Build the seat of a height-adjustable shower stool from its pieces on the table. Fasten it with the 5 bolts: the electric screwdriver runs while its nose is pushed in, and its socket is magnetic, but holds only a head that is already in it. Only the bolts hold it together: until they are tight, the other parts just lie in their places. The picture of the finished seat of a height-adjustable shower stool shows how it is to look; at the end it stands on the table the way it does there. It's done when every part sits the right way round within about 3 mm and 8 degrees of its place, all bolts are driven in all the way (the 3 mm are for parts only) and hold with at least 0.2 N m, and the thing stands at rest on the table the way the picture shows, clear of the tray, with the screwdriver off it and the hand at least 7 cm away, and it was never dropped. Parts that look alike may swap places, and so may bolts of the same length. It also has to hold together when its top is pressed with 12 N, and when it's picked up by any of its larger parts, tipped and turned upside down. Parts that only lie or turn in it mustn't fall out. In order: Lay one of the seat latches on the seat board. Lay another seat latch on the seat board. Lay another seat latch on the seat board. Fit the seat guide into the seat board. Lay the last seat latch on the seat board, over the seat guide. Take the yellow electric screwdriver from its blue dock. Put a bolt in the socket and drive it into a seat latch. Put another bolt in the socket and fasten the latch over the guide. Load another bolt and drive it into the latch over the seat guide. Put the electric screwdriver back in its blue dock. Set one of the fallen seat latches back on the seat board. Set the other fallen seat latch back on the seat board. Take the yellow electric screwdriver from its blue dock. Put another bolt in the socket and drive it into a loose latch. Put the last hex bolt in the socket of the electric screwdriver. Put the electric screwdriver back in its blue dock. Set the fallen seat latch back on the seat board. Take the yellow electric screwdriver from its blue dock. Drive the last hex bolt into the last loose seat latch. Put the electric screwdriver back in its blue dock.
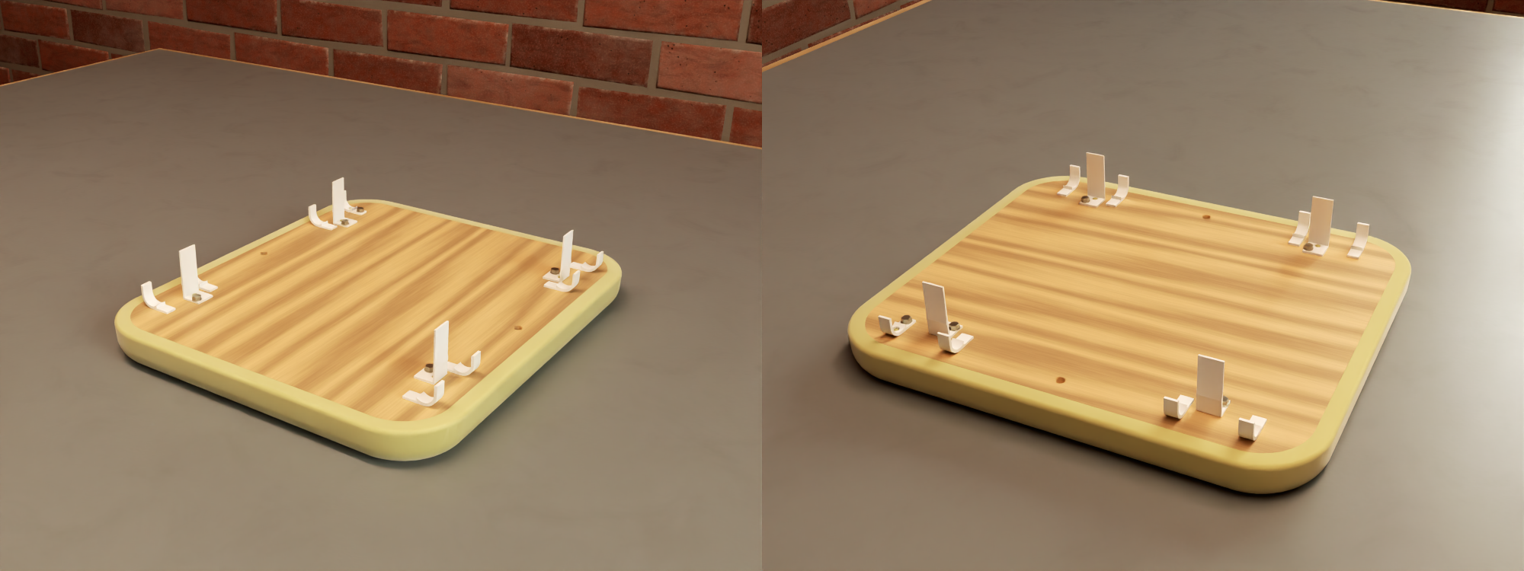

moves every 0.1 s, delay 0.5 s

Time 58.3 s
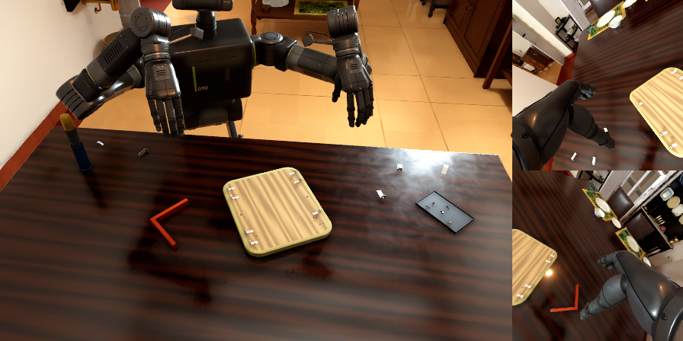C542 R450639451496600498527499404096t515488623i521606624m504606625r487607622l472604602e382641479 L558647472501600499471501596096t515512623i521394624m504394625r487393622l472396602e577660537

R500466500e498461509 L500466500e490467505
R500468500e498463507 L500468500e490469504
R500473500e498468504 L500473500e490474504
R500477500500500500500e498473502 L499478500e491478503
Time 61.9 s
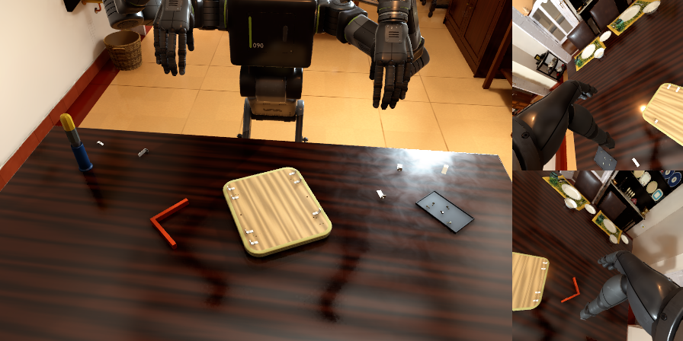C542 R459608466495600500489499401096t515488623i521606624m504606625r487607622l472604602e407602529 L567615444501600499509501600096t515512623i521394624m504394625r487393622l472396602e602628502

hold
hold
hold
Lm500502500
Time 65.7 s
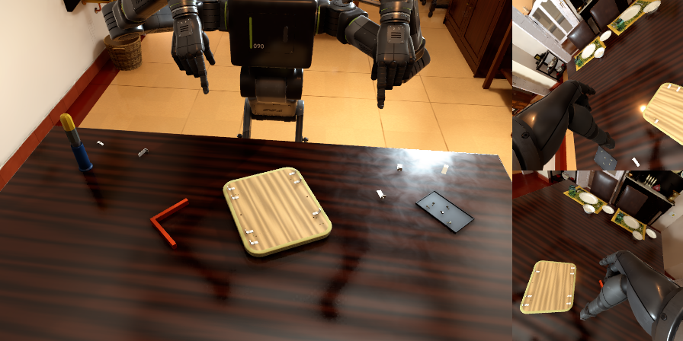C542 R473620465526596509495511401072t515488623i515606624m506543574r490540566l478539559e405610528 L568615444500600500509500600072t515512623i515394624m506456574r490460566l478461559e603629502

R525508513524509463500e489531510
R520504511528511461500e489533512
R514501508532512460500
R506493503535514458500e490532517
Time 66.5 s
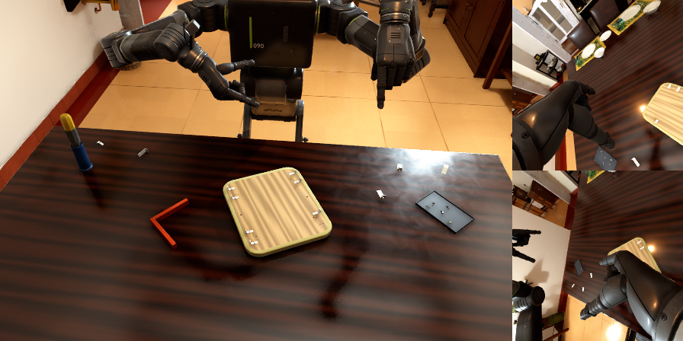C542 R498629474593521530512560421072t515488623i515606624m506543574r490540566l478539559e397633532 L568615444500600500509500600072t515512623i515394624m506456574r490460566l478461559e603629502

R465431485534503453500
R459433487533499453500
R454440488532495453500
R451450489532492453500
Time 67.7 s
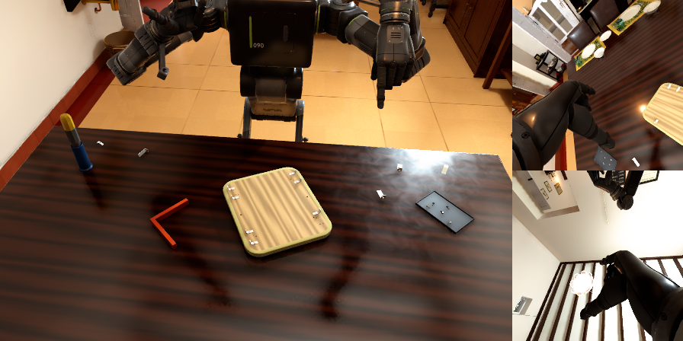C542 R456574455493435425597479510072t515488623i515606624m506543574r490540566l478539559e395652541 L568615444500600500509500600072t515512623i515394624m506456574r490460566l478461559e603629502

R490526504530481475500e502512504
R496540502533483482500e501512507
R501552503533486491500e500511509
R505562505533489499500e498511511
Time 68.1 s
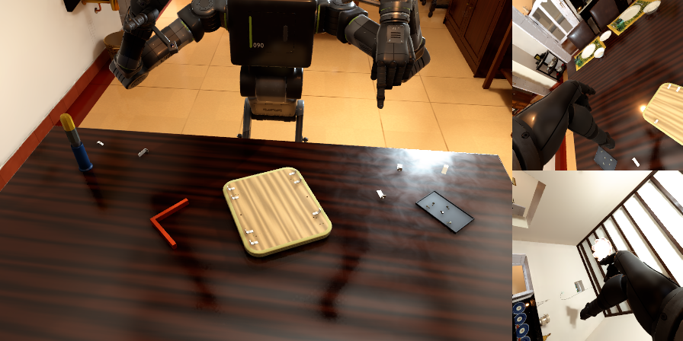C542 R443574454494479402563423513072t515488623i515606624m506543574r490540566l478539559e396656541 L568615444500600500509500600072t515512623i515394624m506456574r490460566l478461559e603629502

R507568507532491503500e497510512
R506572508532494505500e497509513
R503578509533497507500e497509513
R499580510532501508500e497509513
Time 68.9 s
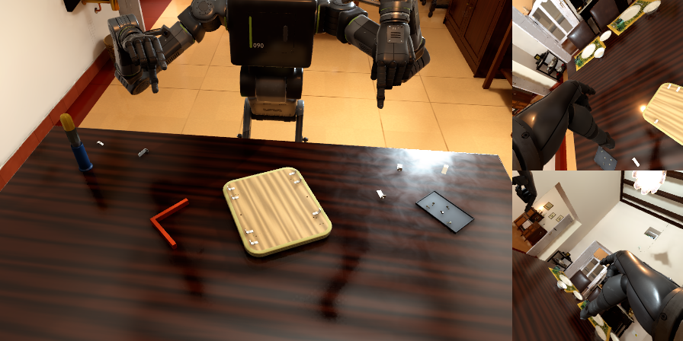C542 R443621459528564428540424448072t515488623i515606624m506543574r490540566l478539559e396666548 L568615444500600500509500600072t515512623i515394624m506456574r490460566l478461559e603629502

R488554519521511508500
R489544517517510507500e500506508
R490535516514509507500
R493525514510507506500
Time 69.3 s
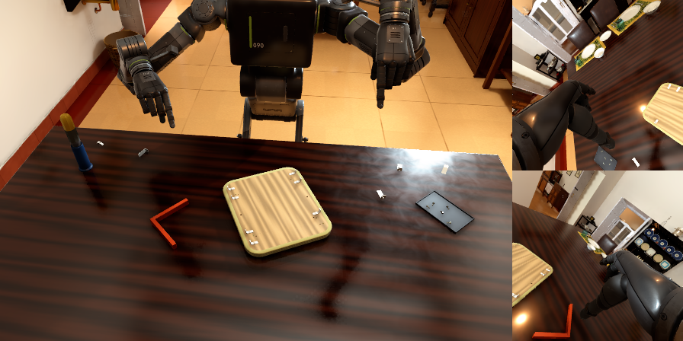C542 R440656465515591462540459418072t515488623i515606624m506543574r490540566l478539559e395670555 L568615444500600500509500600072t515512623i515394624m506456574r490460566l478461559e603629502

R495517510507505504500
R497509506504503502500
R499503503502501501500
R500500502
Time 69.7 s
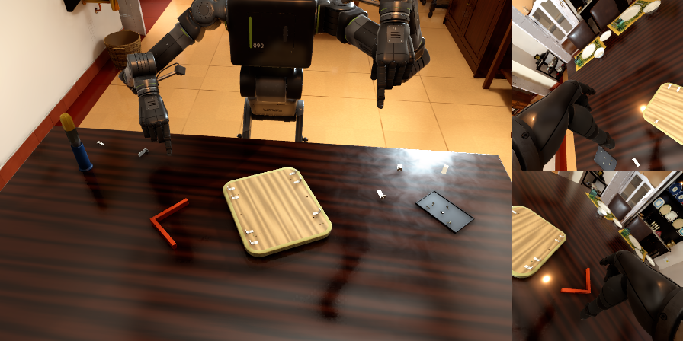C542 R434679473501599488529489405072t515488623i515606624m506543574r490540566l478539559e394673560 L568615444500600500509500600072t515512623i515394624m506456574r490460566l478461559e603629502

hold
hold
hold
hold
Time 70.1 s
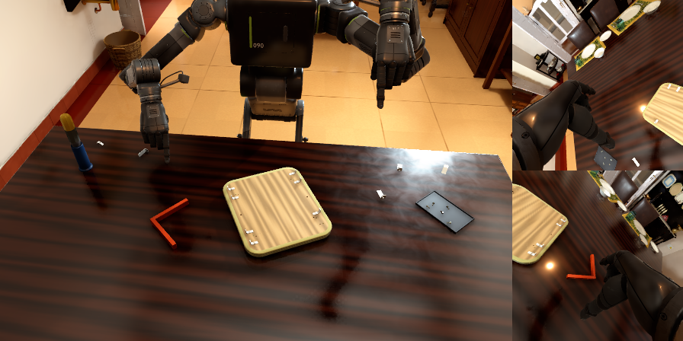C542 R432685477496600498523499403072t515488623i515606624m506543574r490540566l478539559e394673562 L568615444500600500509500600072t515512623i515394624m506456574r490460566l478461559e603629502

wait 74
L502502500t500497501i500503501
L505513496500497498500t500491502i500508502e510502505
Re503503499 L509525492500494496500t500489501i500511501e519503509
L513537489500493495500t500489500i500513498e523504513
L515545488501492495500t500491497i500511493e521509512
L516547490500492494500t500491492i500512486
L517549493500492493500t501488484i501511485
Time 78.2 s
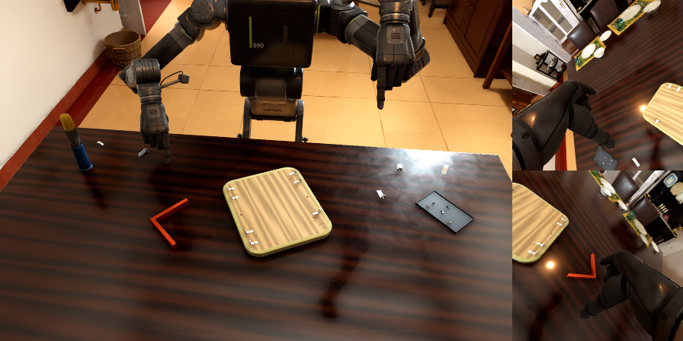C542 R432685477495600498523499403072t515488623i515606624m506543574r490540566l478539559e394673562 L568616444501600500509500600069t515511624i515396624m506456574r490460566l478461559e603629502

L516545496499493492500t500490485i501510490
L516546499500493492500t500490490i501510496
L517545502500494492500t501489496i501510499
L519545504500494491500t501489499i501511500
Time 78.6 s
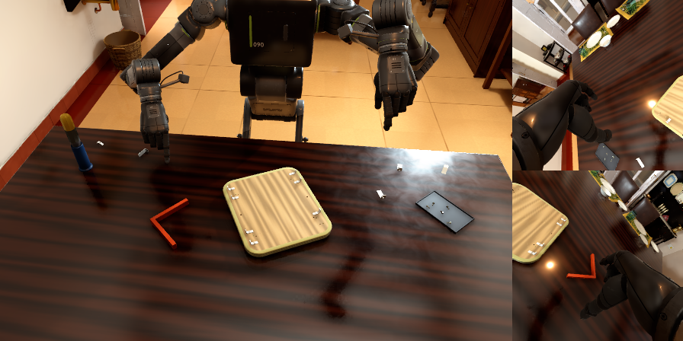C542 R432686477495600498523499403072t515488623i515606624m506543574r490540566l478539559e395674562 L574633439508600501497499600045t515496623i515414620m506456574r490460566l478461559e611631507

L519545508499495491500t501491500i500505500e513516514
L518546511499495491500t501494500i501505500
L518546514500496490500t500495500
L517545515500497489500t500504499i501503499
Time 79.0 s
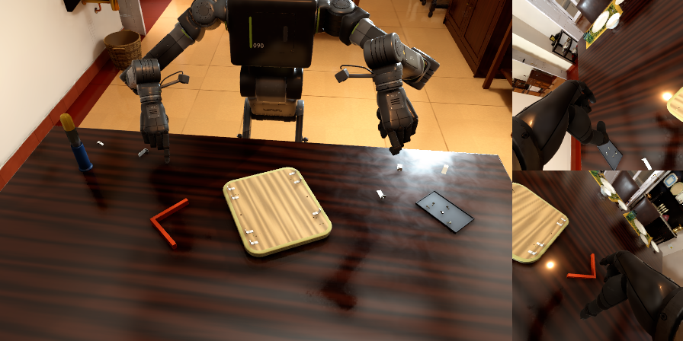C542 R432685477495600498523499403072t515488623i515606624m506543574r490540566l478539559e394674561 L581653437520598502487500599024t516482607i517429608m506456574r490460566l478461559e615640511

L518545518500497489500t500498498i501508497m500500498r500500498l501499498
L519543521499498489500t501491495i502512494m500500497r500500497l501499497
L520542523499499489500t501487495i502512494m500500497r500500497
L519541525500499488500t501490496i501506497m500500497r500500497l501500498
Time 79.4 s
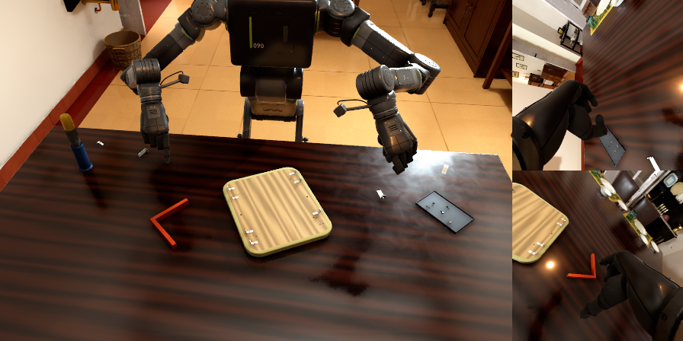C542 R432685477495600498523499403072t515488623i515606624m506543574r490540566l478539559e394674561 L589672440532595504480503598008t518470607i518437608m506456574r490460566l478461559e621648516

L517539527500499488500t500505504i498489506m500500502r500500502l500500502
L516537529500500488500i498489505m500501503r500500502l500500503
L516536531500502488500
L515534533500503487500m500500502r500500502
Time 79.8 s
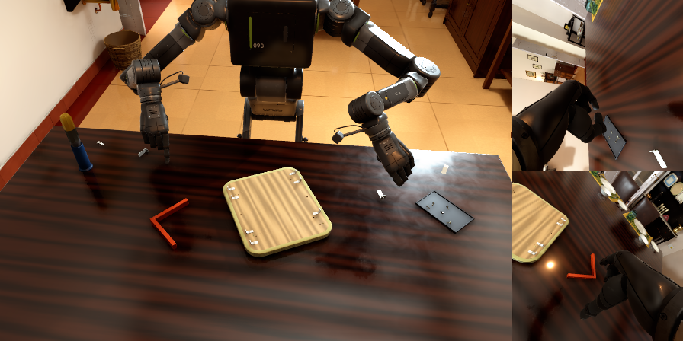C542 R432685477495600498523499403072t515488623i515606624m506543574r490540566l478539559e394674561 L597691448547588504477507597000t518465603i520448603m506456572r490460564l479460557e625654523

L514533533500503487500m500499501
L513531532501503488500
L510524526501503491500
L506516518500502494500
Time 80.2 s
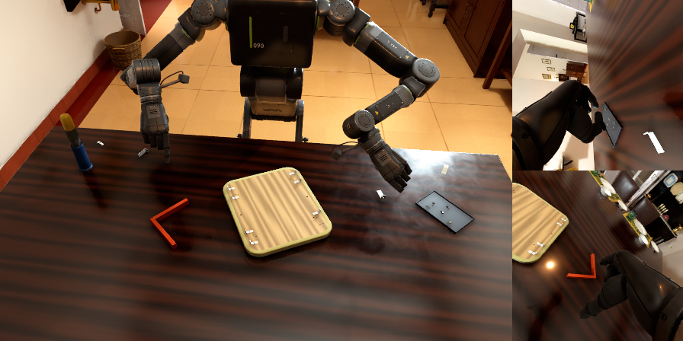C542 R432685477495600498523499403072t515488623i515606624m506543574r490540566l478539559e394674561 L605708459562578504479512597002t518466606i518440607m506457573r490460564l479461559e629660531

L503508508
hold
L499499500
hold
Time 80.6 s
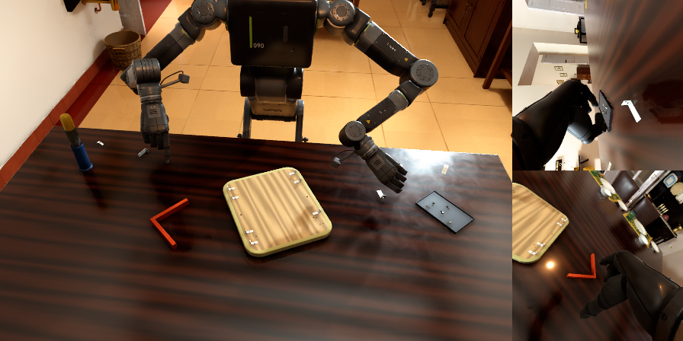C542 R432685478495600498523499403072t515488623i515606624m506543574r490540566l478539559e394674561 L611721473575566501486514598005t518467606i518438608m506457574r490460566l479460559e632664538

hold
hold
hold
hold
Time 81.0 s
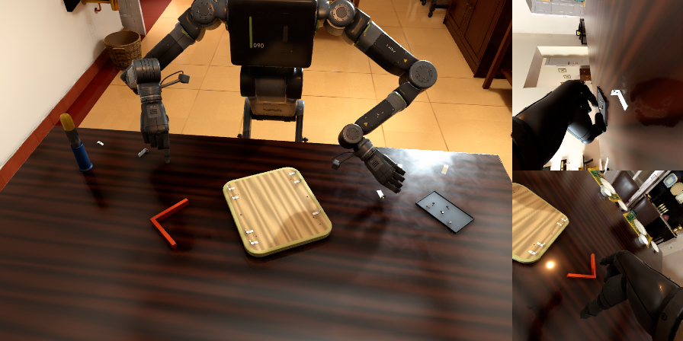C542 R432685478495600498523499403072t515488623i515606624m506543574r490540566l478539559e394674561 L612724476577564500487515598005t518467606i518438608m506456574r490460566l479460559e632665540

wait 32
L497501499
L490504495500499500500
L483506490501498499500e483510485
L481507488501497499500
L483507489500497500500
L489510493
L495510496
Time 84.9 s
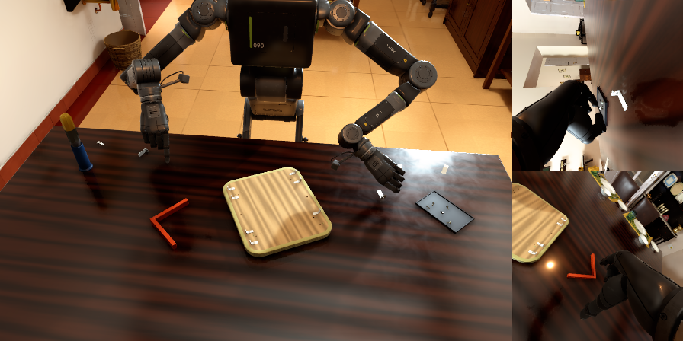C542 R432685478495600498523499403072t515488623i515606624m506543574r490540566l478539559e394674561 L612725476577564500487515598005t518467606i518438608m506456574r490460566l479460559e632666540

L499512500
L500510501
hold
hold
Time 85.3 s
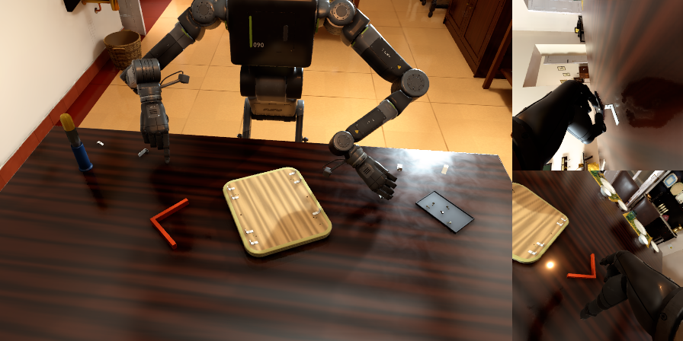C542 R432685477495600498523499403072t515488623i515606624m506543574r490540566l478539559e394674561 L604728471577563504484514598005t518467606i518438608m506456574r490460566l479460559e624670534

hold
Lt500501500
hold
hold
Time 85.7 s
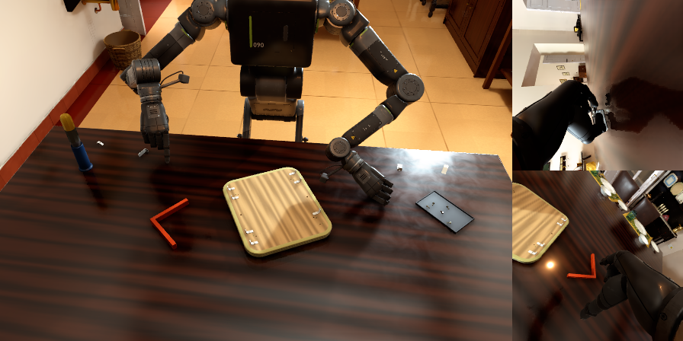C542 R432685478495600498523499403072t515488623i515606624m506543574r490540566l478539559e394674561 L603733470577563504483514598005t518467606i518438608m506456574r490460566l479460559e622673533

Lt500500501
L501498501
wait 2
Lt500499500i500501500
Lt500495499i501505500
hold
Lt500497500i500505500
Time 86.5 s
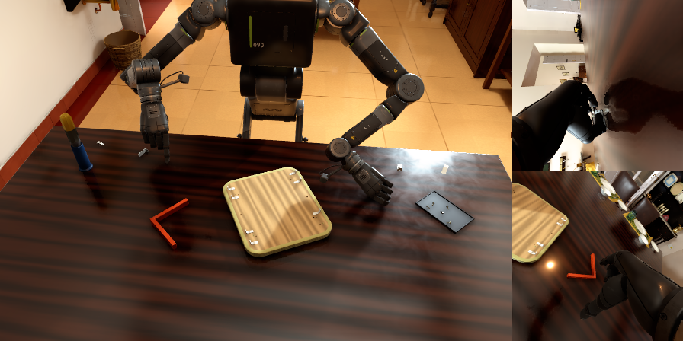C542 R432685478495600498523499403072t515488623i515606624m506543574r490540566l478539559e394674561 L603732470577563504484514598005t518468607i518438608m506456574r490460566l479460559e622673534

Li500505500
Lt500499500i500505500
Lt500498500i501505500
Lt500497500
Lt500496500
Lt500499499i500502499
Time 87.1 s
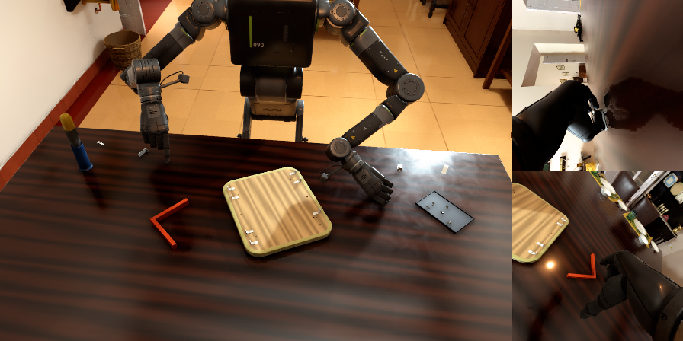C542 R432685478495600498523499403072t515488623i515606624m506543574r490540566l478539559e394674561 L603732470577563504484514598000t518463606i519443608m506456574r490460566l479460559e622673534

Lt501497497i501504497m500500498r500499498l500500499
Lt501495496i501506495m500500497r500500497l500500497
Li501506496m500500497
Lt501494497m500500497r500500497l501500498
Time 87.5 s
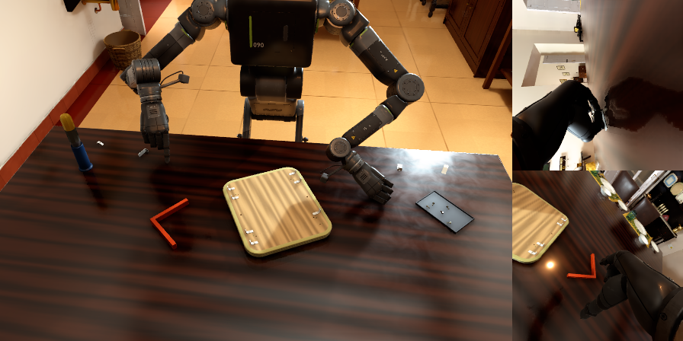C542 R432685478495600498523499403072t515488623i515606624m506543574r490540566l478539559e394674561 L603732470577563504484514598000t518462607i519448608m506456574r490460566l479460559e622673534

Lm500500497r500500497l501499498
Lm500500497r500500497l501499498
Lm500500497r500500497l500500498
Lm500500497r500500497l500500498
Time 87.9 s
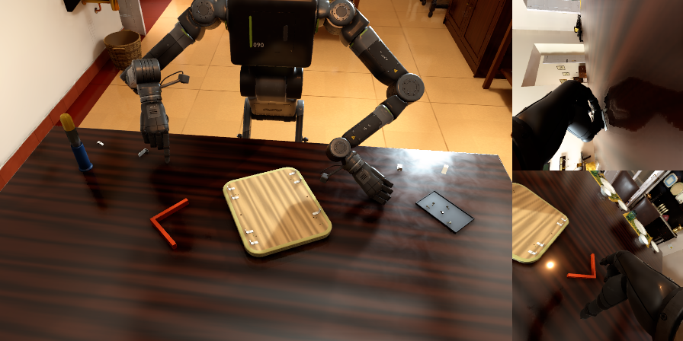C542 R432685478495600498523499403072t515488623i515606624m506543574r490540566l478539559e394674561 L603732470577563504484514598000t518461606i520449608m506456572r490460564l479460558e622673534

Lm500500497l500500498
Lm500500497r499499498l500499498
Lm500499498
Lm500499498l500499499
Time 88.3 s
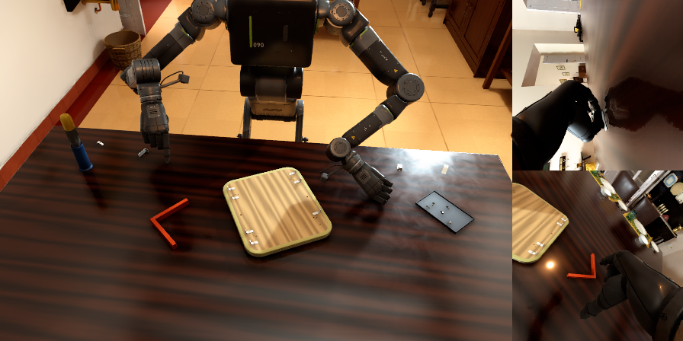C542 R432685478495600498523499403072t515488623i515606624m506543574r490540566l478539559e394674561 L603732470577563504484514598000t518461606i520449608m507456568r491460561l479460555e622673534

L500498500498498504500r500499499
L500496500497496509500
L501496501495494513500r500498499
L501496501494493515500
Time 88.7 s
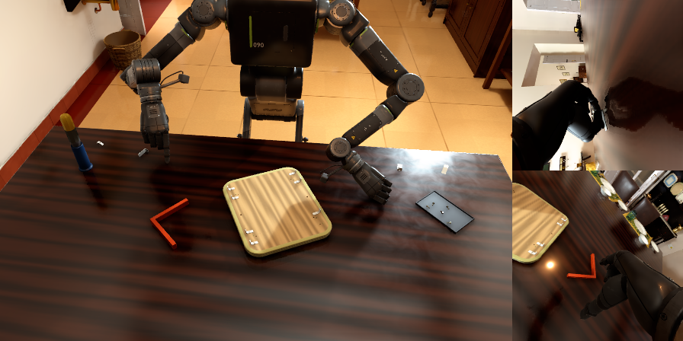C542 R432685478495600498523499403072t515488623i515606624m506543574r490540566l478539559e394674561 L603732470577563504484514598000t518461606i520449608m507456564r490459557l479459552e622673534

L500496501494492516500
L500495500494492516500
L501496501494492517500
L502496501493493517500e513491509
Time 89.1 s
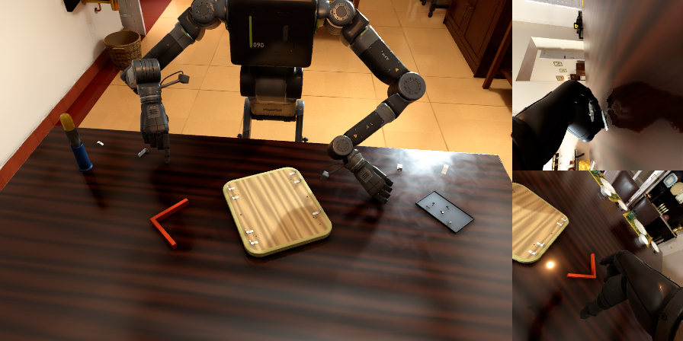C542 R432685478495600498523499403072t515488623i515606624m506543574r490540566l478539559e394674561 L603732470571570505478516596000t518461606i520449608m507455563r490458557l478458551e623672534

L501497501493493516500
L501497501494492516500
L501497501494492517500
L501497501493493516500
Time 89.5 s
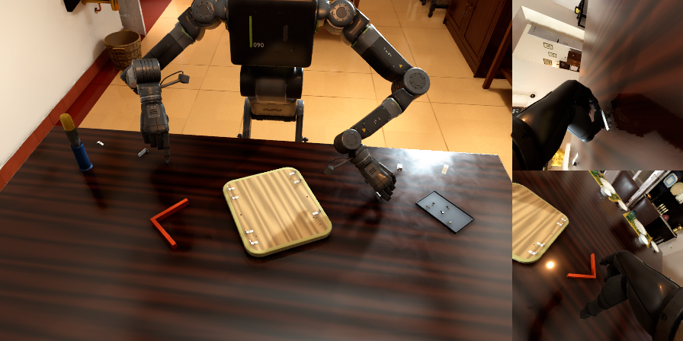C542 R432685478495600498523499403072t515488623i515606624m506543574r490540566l478539559e394674561 L603731470553585505464518592000t518461606i520450608m507455562r490457556l478458551e627671538

L500498501492493515500
L501499501491492515500i501505497
L501500500490492514500
L500501501489493514500
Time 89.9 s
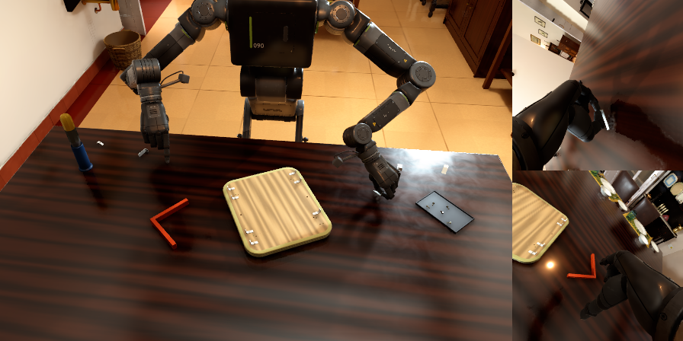C542 R432685478495600498523499403072t515488623i515606624m506543574r490540566l478539559e394674561 L603730471530595501450515585000t518461606i520450607m507455562r490457556l478458551e632668542

L500501501488493514500t500493496i500506497
L501501501488493513500
L501501500488492513500t501493496
L500501500488492513500
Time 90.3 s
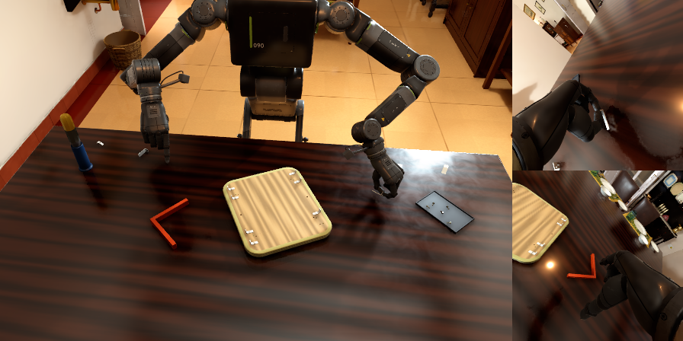C542 R432685478495600498523499403072t515488623i515606624m506543574r490540566l478539559e394674561 L602730471509599491438512577000t518461606i520450607m507455562r490457556l478458551e636665548

L500502501488492514500e504496509
L500501501489493513500
L500502501489493513500
L500502501490493512500
